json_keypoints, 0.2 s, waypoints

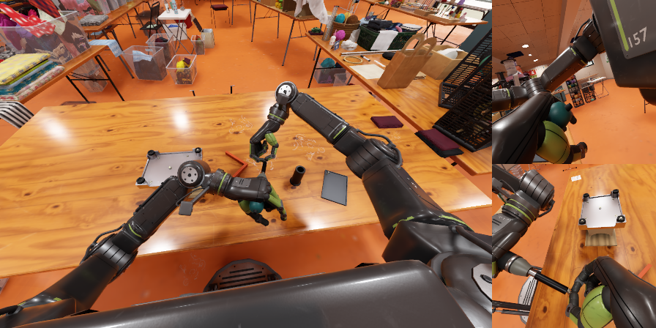R 426 -122 181, -71 -11 -70, 16 94 -31, 0, tips 18 41 106, 19 54 108, 7 46 63, -10 43 56, -21 41 51. L 230 -96 208, -47 -52 -71, 7 78 -62, 20, tips 15 -22 124, 15 -71 125, 7 -44 74, -9 -37 71, -21 -33 68. Base. Head -8 52. Camera 98 -11 608, 61 -8 -79, -14 -99 0
{"right": {"points": [510.6, -108.9, 264.4, 424.1, -131.4, 183.7, 427.3, -112.6, 177.6], "thumb": [18.2, 40.8, 105.9], "index": [19.0, 53.9, 107.7], "middle": [6.8, 45.6, 62.5], "ring": [-9.9, 42.6, 56.1], "little": [-21.5, 41.4, 51.1]}, "left": {"points": [286.4, -34.2, 294.0, 231.1, -80.8, 196.1, 228.3, -112.1, 220.9], "thumb": [15.1, -22.4, 124.4], "index": [14.7, -71.4, 125.2], "middle": [6.8, -43.5, 74.5], "ring": [-9.3, -36.8, 71.2], "little": [-21.4, -33.3, 68.2]}, "base": [0.0, 0.0, 0.000], "head": [-0.136, 0.904]}

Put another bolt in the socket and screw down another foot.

{"right": {"points": [508.9, -108.0, 262.3, 422.4, -130.5, 181.6, 425.5, -111.7, 175.5], "thumb": [18.7, 50.8, 100.8], "index": [21.8, 40.9, 97.7], "middle": [6.8, 45.6, 62.4], "ring": [-10.0, 42.6, 56.6], "little": [-21.9, 42.0, 51.8]}, "left": {"points": [286.4, -34.2, 295.0, 231.6, -80.6, 196.9, 228.7, -111.7, 221.2], "thumb": [15.1, -22.1, 124.4], "middle": [6.9, -43.5, 72.5], "ring": [-10.3, -41.8, 60.2], "little": [-20.8, -39.3, 52.3]}, "base": [0.0, 0.1, 0.000]}
